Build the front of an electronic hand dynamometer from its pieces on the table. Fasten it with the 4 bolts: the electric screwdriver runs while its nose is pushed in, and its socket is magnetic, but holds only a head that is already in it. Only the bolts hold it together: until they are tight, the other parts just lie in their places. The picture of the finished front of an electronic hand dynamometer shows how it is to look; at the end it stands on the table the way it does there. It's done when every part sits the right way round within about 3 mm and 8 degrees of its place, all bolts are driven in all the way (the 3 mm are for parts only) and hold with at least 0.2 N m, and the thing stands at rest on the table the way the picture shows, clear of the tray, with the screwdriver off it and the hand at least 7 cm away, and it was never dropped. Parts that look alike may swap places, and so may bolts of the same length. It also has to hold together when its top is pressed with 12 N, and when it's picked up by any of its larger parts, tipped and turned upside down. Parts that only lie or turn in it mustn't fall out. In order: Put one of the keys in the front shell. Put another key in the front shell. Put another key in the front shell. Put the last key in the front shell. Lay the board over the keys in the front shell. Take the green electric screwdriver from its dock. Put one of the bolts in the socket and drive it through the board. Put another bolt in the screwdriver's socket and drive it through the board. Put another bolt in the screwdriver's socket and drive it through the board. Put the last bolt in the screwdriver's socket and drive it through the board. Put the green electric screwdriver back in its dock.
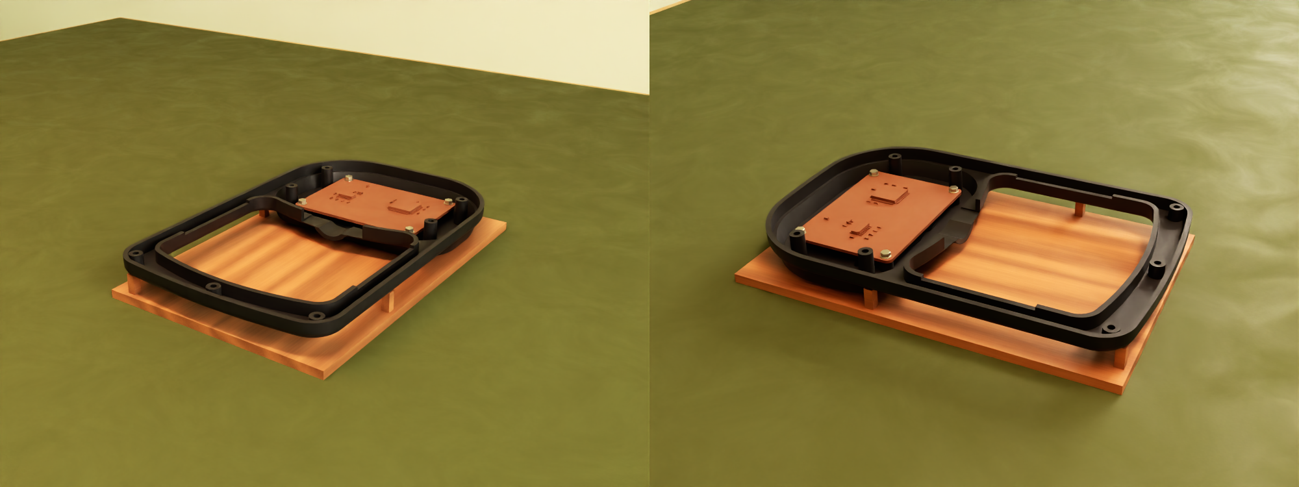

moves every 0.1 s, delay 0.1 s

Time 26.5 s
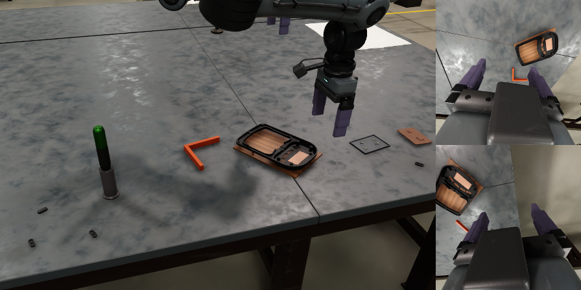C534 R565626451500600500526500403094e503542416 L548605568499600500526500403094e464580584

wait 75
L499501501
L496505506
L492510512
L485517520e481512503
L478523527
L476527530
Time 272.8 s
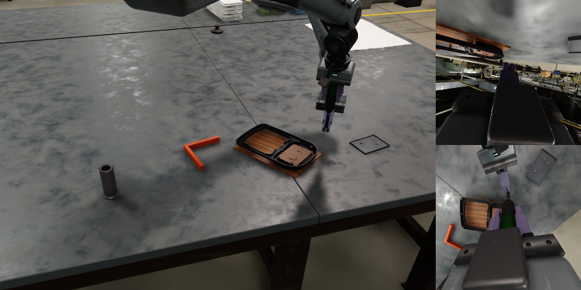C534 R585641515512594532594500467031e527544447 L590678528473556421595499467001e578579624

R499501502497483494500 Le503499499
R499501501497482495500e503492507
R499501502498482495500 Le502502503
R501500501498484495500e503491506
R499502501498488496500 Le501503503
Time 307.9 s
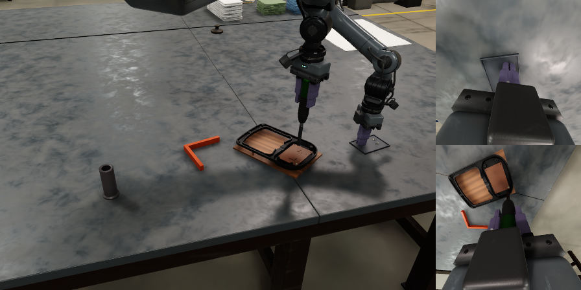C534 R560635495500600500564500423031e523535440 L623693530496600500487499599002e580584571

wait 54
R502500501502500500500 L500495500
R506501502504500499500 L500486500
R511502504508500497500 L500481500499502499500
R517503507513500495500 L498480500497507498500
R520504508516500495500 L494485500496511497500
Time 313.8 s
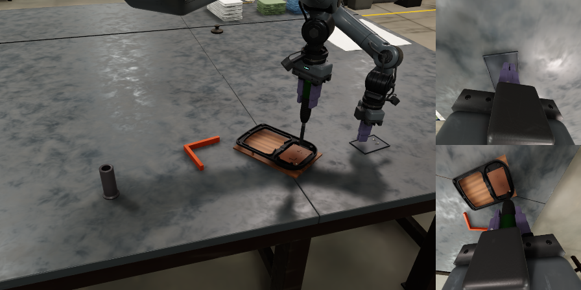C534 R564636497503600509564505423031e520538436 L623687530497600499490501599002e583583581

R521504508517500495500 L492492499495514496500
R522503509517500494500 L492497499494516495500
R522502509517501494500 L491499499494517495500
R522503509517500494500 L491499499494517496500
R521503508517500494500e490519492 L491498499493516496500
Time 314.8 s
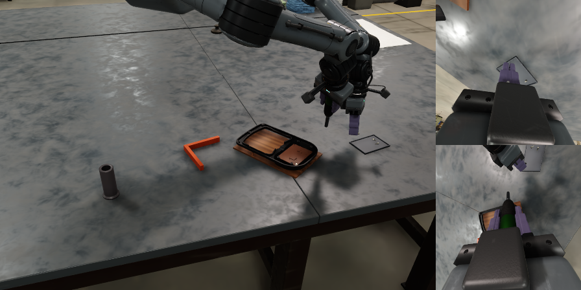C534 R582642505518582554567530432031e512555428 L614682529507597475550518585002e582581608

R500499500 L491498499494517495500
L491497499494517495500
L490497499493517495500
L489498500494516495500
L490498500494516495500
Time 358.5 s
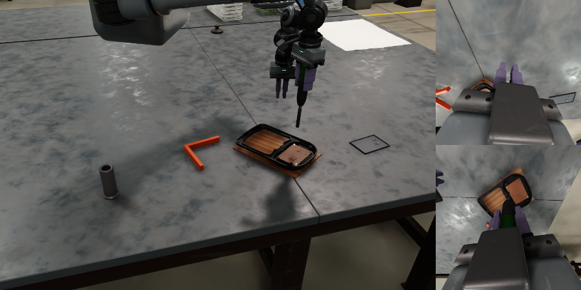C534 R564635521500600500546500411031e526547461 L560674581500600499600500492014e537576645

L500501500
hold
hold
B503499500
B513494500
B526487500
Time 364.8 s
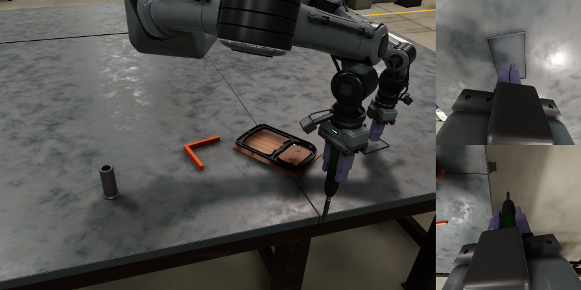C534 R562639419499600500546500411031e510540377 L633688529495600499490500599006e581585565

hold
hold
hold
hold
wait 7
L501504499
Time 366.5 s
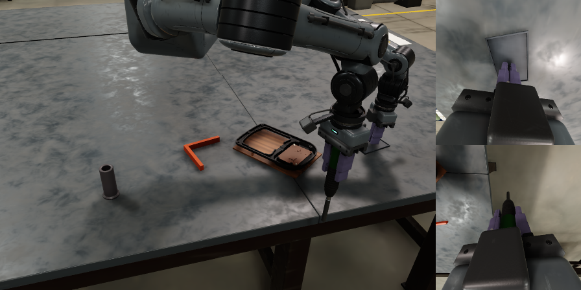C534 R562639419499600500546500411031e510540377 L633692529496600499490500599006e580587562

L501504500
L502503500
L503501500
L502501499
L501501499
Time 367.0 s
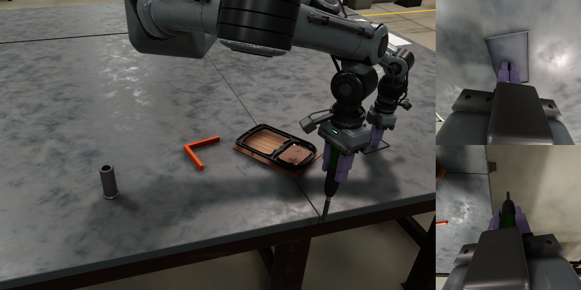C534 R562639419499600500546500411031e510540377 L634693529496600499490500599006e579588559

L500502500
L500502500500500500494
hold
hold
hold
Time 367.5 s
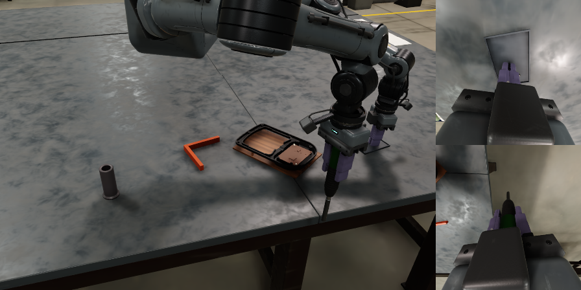C534 R562639419499600500546500411031e510540377 L634693529496600499490500599002e579588558

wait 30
R500499500 L499501499
R499499507 L500494499
R498498516501500500500e507496505 L500486500
R497497529503500501500 L498480501499503498500
R495496540504500501500 L493478501497507495500
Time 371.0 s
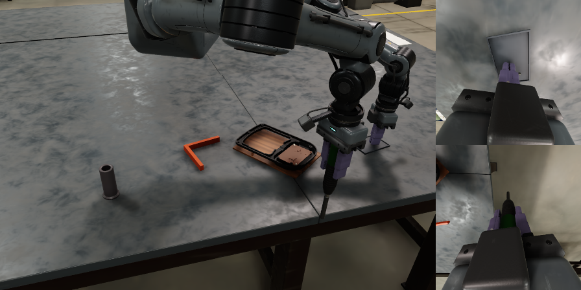C534 R562638424499600501546501411031e513539379 L634689529496600499491501600002e581585565

R493496546504500501500 L489484502495511493500
R492496548504500502500e521497516 L487492502493513491500
R492496548504500502500 L486497499492514490500
R492495549504500501500 L485496499493514490500e490495541
R494495549505500501500 L485495499493513490500
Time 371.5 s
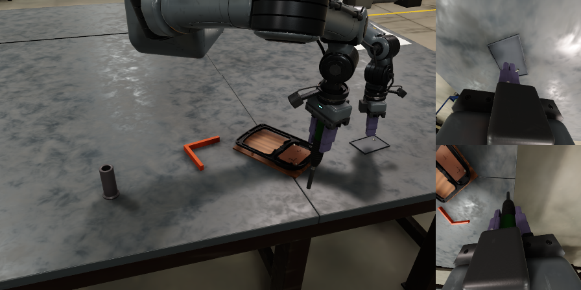C534 R558636450497600508546509412031e525539388 L628683529511599488514511598002e579582592

R497495547505500501500 L485495500493513490500
R503497546505500502500e523501526 L485496500493514490500
R510497546505500501500 L486495500493514490500
R518497544504500501500 L487495499493514490500
R523497542505500501500 L486495498493514490500
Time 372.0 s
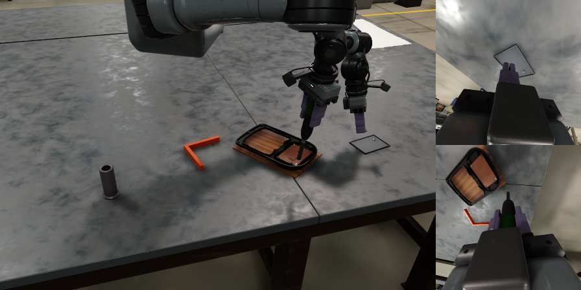C534 R561635476495598517545518413031e538540402 L620680529524593471542518589002e572580610

R528498537505500501500e518504529 L484495499493514490500
R532499533504500501500 L484495499493514490500
R535499532504500501500 L485495499493513490500
R536498531504500501500 L485496499493513490500
R536498531504500500500 L484498499493514490500
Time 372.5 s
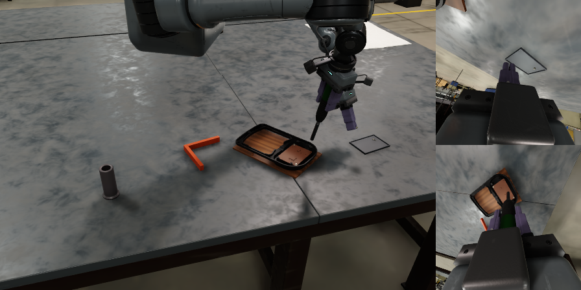C534 R578634495492596525545526414031e548544419 L611677529530582452566518573002e563580622

R536499533504500500500e511504536 L484499499493514490500
R535500533504500501500 L484499499493514490500
R533500531504500501500 L483500499493514490500
R522503522503500500500 L485500500492514490500
R509508512 L484502500493514490500
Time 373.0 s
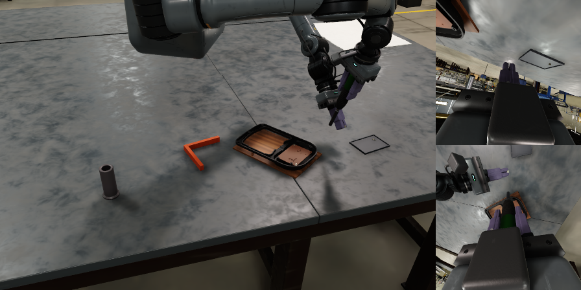C534 R597634512490594532545533417031e554547439 L602677528529569434586511550002e556582629

R502507504 L483503500493513490500
L484503500493513490500
L488502501495510492500e498501501
L493500500497507495500
L497500499498504498500
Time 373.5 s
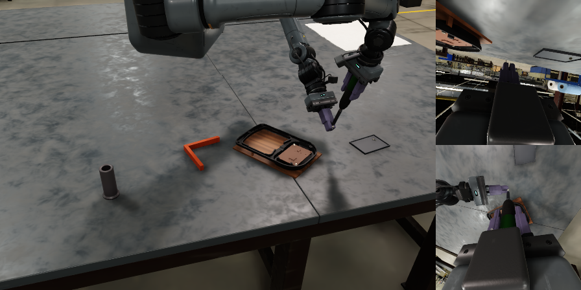C534 R598637514491594532545533417031e554549440 L594678529523557421596500529002e553583631

hold
hold
hold
L500500500
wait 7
R500500500
R500503502
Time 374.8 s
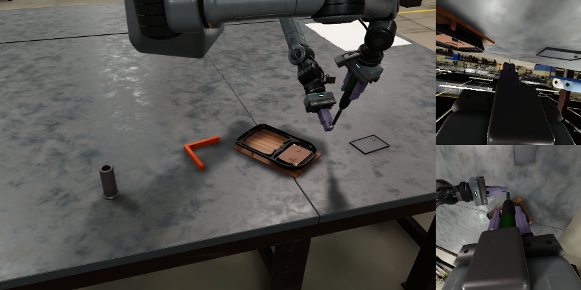C534 R598637514491594532545533417031e554549440 L594678528522555420596500526002e553583631

R499505503
R499504503
R499503503
R500503502 L500499500
R500502501
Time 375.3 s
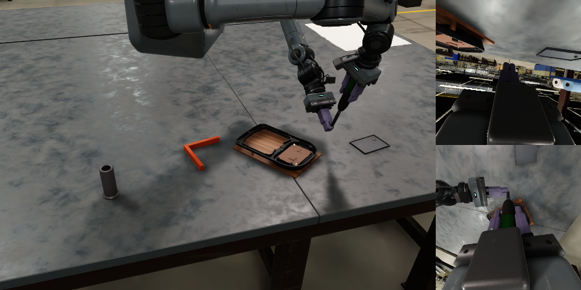C534 R598640516491594532545533417031e554551441 L594678528522555420596500526002e553583631

R499501500
R499501500
R500501499 L501500500
R501501499
R500502498
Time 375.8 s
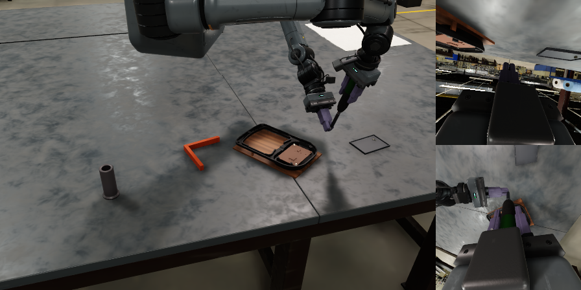C534 R598640515491594533545533417031e554551441 L594678529522556420596500526002e553583631

R500502498
hold
R500500500
R500500500500500500500
hold
hold
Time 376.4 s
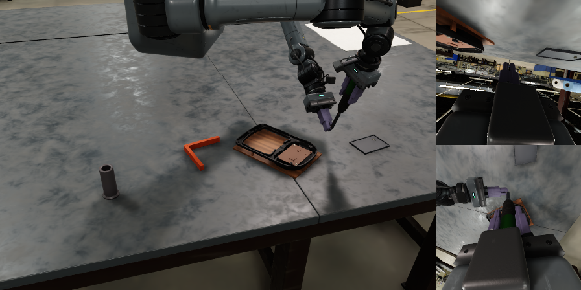C534 R598641515491594533545533417031e554551440 L594678529522556420596500526002e553583631

hold
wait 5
R499500501
R499500502
R499500502
R499500502
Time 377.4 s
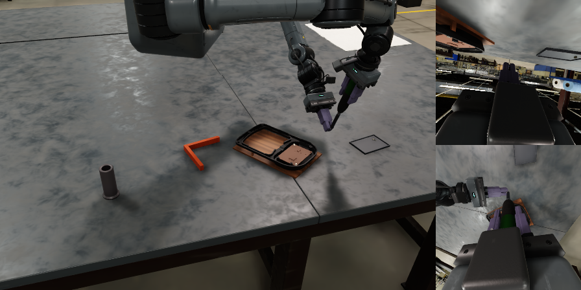C534 R597641515491594532545533417031e554551441 L594678529522556420596500526002e553583631

R499499502
R499499503
hold
R500500503
hold
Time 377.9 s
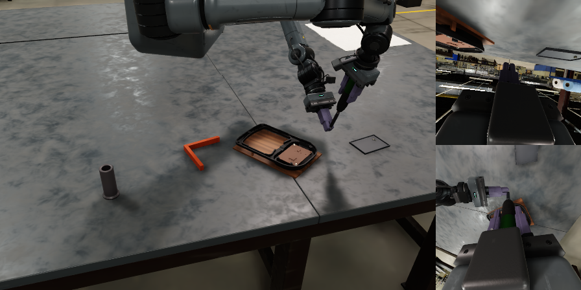C534 R597640516491594532545533417031e554551441 L594678529522556420596500527002e553583631

hold
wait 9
R501501500
R502501499
R502501498
R502502498
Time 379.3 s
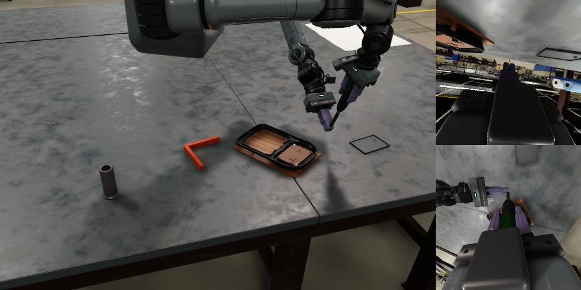C534 R597640516490594533545534417031e554551441 L594678529522556420596500527002e554583631

hold
R501501499
R501501499
hold
R501501499
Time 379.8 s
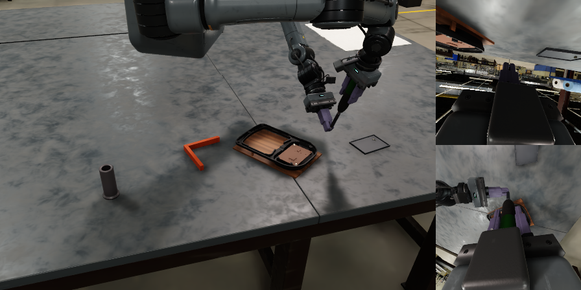C534 R598641515490594534545534417031e554552441 L594678529522556420596500526002e554583630

hold
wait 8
R499501500
R498501501
R498502502499499499500
R498502502499497499500e500496504
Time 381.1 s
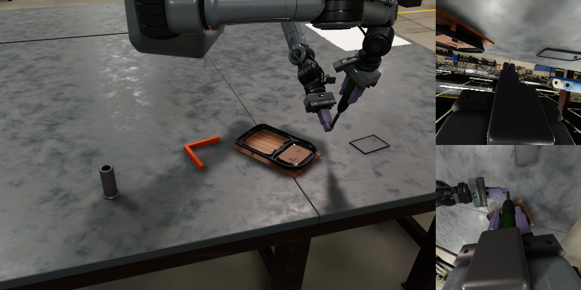C534 R597641515491594533545534417031e554552440 L594678529522556420596500526002e554583630

R499502502500492497500
R499501501501487496500 L501498500499500499500
R499501500501484495500
R499502501501483494500
R499502501501482494500
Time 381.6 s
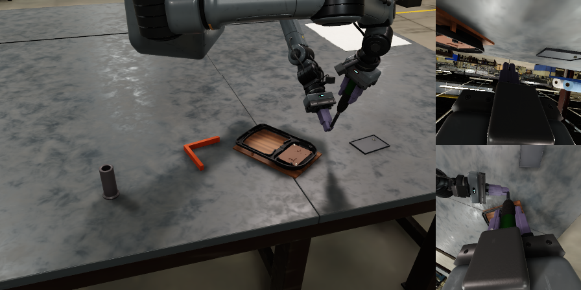C534 R597641516491594533563531429031e554549441 L594678529522556420596499526002e553584631

R499501500501482494500 L500498499
R499501500501483494500
R499501500501483494500e500492505
R499501501501482494500
R500502501501482494500
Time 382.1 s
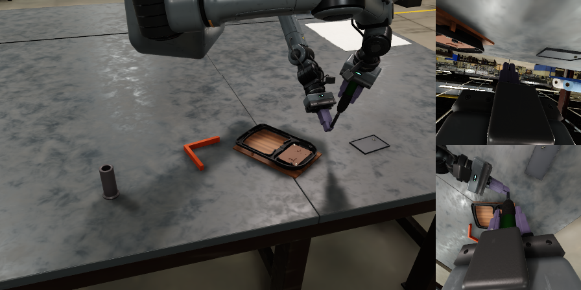C534 R597641516491594533586524454031e554545442 L594678528522555420596500526002e554583630

R499502501502483495500
R499501500501483494500
R499501500501482494500
R500501500501483494500
R499501501501483494500e498493505
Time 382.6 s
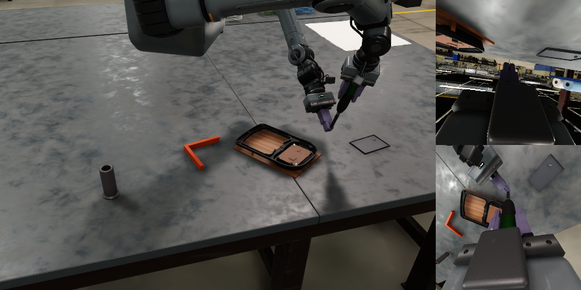C534 R597641516491594533598515485031e554543443 L594678529522555420596499526001e554583630

R499501501501485495500
R499501501501488496500
R500500500501492497500
hold
hold
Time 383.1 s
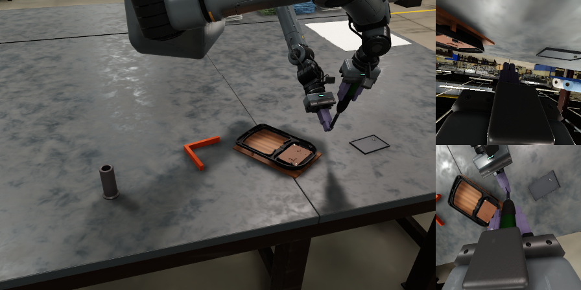C534 R597641516491594533600507507031e553541444 L594678529522555420596499527002e553583631

R500501501499502501500
R500501501499504502500
R500501501499507503500
R500501500499509503500
R500501500499507503500
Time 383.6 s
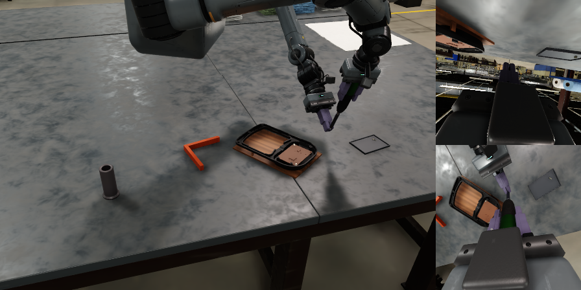C534 R597641516491594532600509500031e553542444 L594678529522555420596500526002e553583631

R500501500500504502500
R500501500500502501500
hold
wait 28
L500499500500500500514
R500500500 L500499500500500500512
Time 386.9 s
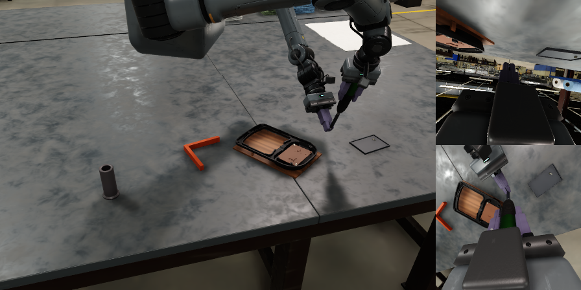C534 R597641516491594533599512495031e553542444 L594678529522556420596499526002e553583631

R500499500
L501499500
hold
hold
hold
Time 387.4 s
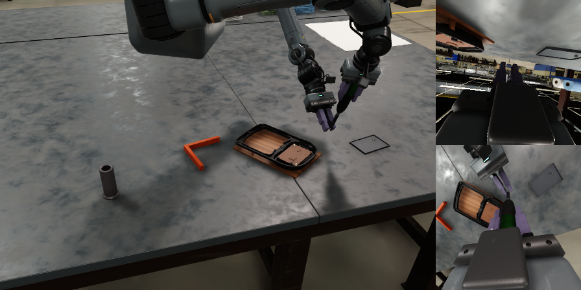C534 R597641516491594533599512495031e553542444 L594678528522555420596499526014e553583631

hold
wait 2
R501497497 L499499502
R501493492499501500500 L498497506
R493492488498503500500e497488490 L497496512500499500494
R475496488495507500500 L497495518500497501500
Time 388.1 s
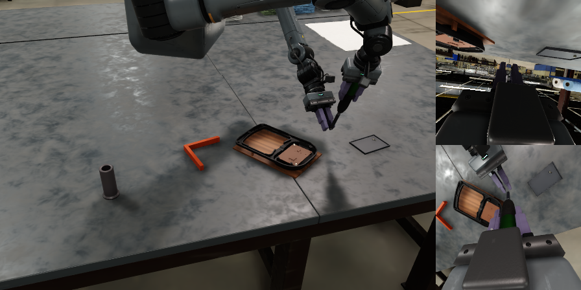C534 R597639514491594532599512493031e553540442 L593677530523555420596499527014e552582633

R459500489492511500500 L497495520501494501500
R452501492491512500500 L500496517503491501500
R451501492490512500500e497489496 L504498512503489502500
R452502492490512500500 L506500509503488502500
R452502492490512500500 L507501508504487502500
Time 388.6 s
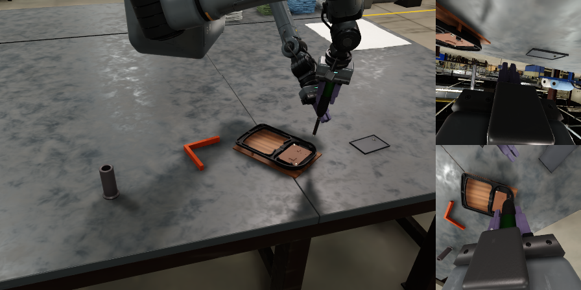C534 R573640509497598517595508471031e551534436 L594675539533559426591501541005e547578637

R452502492490512500500e499494510 L506501508504486503500
R457504492491512500500 L506500508504486503500
R464509494493510500500 L506501508504487502500
R475513496495507500500 L507501508504487502500
R487515497e503507511 L506501508503487502500
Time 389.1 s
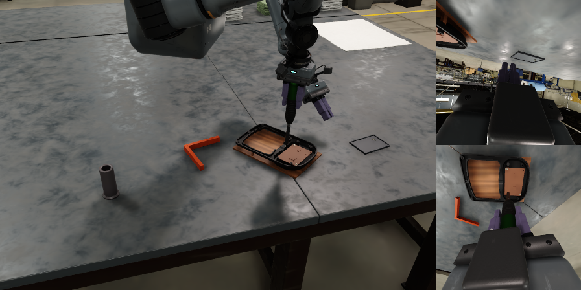C534 R550643505500600502587501451031e551535442 L597676544547566441578501563005e545579638

R495512499499501501500 L506501508503486502500
R500505500 L506501508504486502500
R500501500500500500500 L506500508504487502500
L505500508504487502500
L505501509504487502500
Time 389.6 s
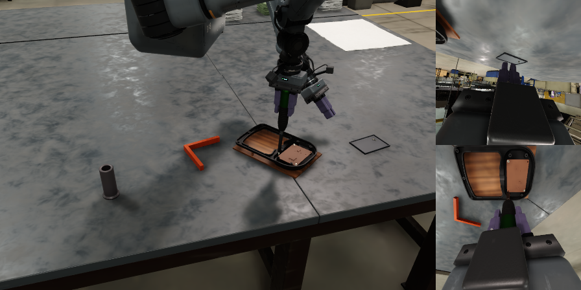C534 R548648505499600500586500449031e552536444 L600676548557571460559498581005e547579637

L505500508504487502500
L506500508504486503500
L505500509504486503500
L505500509504487502500
L504501508504487502500
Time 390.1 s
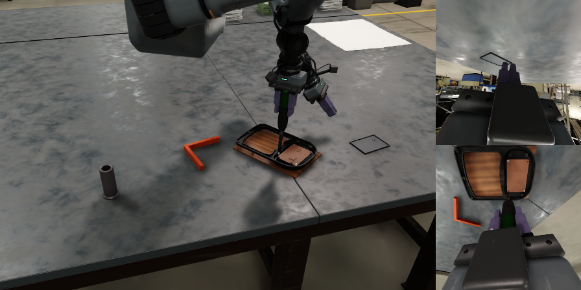C534 R548648505499600500586500449031e552536444 L603676553562576481536494593005e549581634

L504501508504486503500
L504501508504486503500e512504490
L505500509504487502500
L504500509504487502500
L503501509504486503500
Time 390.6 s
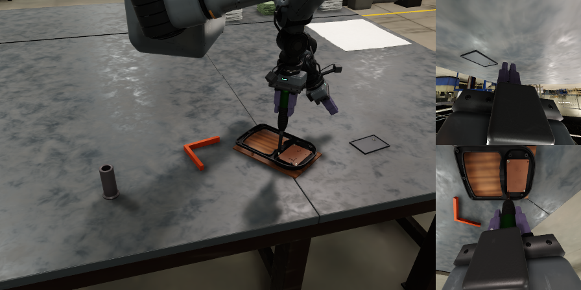C534 R548648505499600500586500449031e552536444 L605676558561579502512488599005e554584629

L504502509504486503500
L504501509504486502500
L503501509504486502500
L502501508504488503500
L502501506503490503500
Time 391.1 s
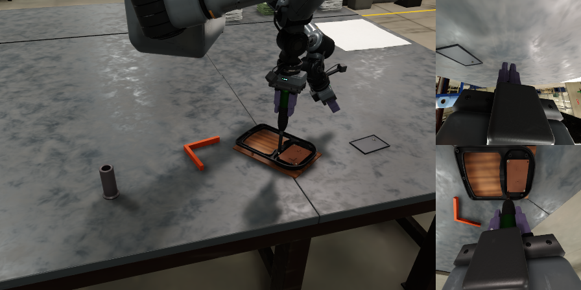C534 R548648505499600500586500449031e552536444 L607677562555581522488482598005e558595619

L500502502502492502500e520498478
L500502503502492502500e535474475
L504500509503489502500e540462470
L506499512504487503500e535463468
L505499513503486503500e525471472
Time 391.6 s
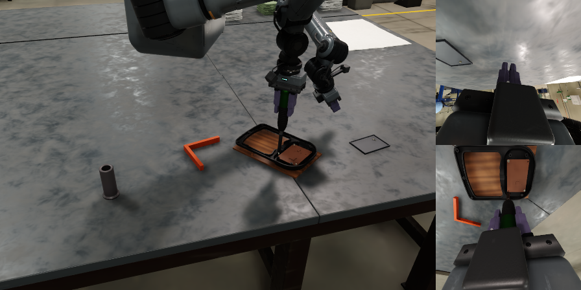C534 R548648505499600500586500449031e552536444 L608677565547581534472478593005e574584604

L504499513502485503500e517479479
L504499513501485503500e511485484
L505499512500486503500e508488488
L506500512500487504500e506489491
L506500512499487504500e505489494
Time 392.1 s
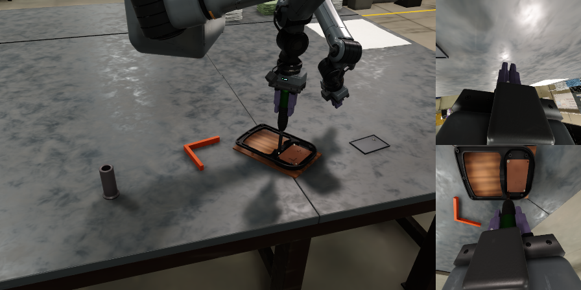C534 R548648505499600500586500449031e552536444 L611677572532583546449474582005e579575596

L507500512498486503500e504489496
L507501513497486502500e503490497
L507501513497487502500e502490498
L507501513497487503500
L507500513497486503500
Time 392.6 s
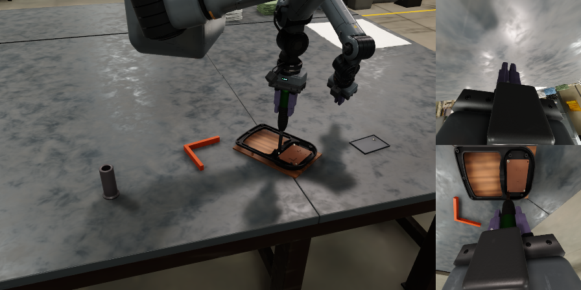C534 R548648505499600500586500449031e552536444 L615677579515586549431474568005e581570595

L507500513497486503500e501497500
L507501512497487502500e502494496
L508500511497487502500
L507501509497487501500
L506502507497487501500
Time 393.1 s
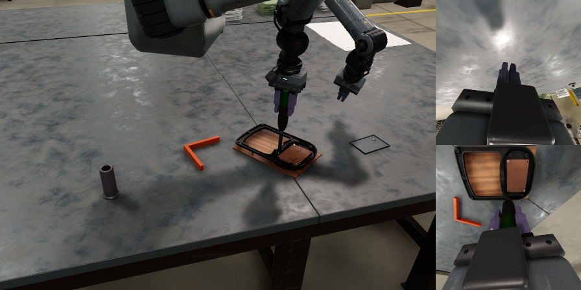C534 R548648505499600500586500449031e552536444 L619677586498589546417473549005e581570594

L506500504497486500500
L507500500497486500500
L507502497498487499500
L506503495498487498500e503502489
L506502491498486497500
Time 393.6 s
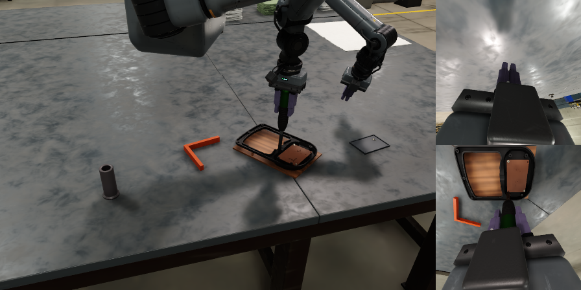C534 R548648505499600500586500449031e552536444 L623678586488591539407476527005e582572590

L506502488498486497500e503500490
L505503486498487497500
L504502485498487496500
L505502485498487496500
L505503485498487496500
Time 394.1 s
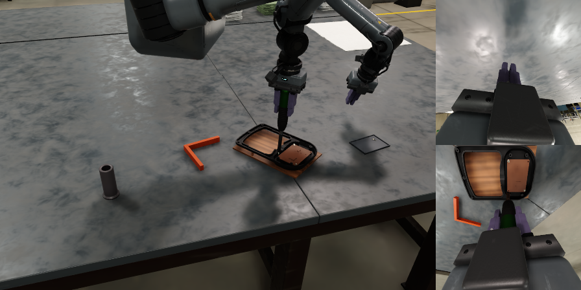C534 R548648505499600500586501449031e552537444 L625680579485594531402483503005e583574585

L505503483498487496500e502500489
L505502484498487496500
L506502483498487496500
L505503485498486496500
L505503485498486496500
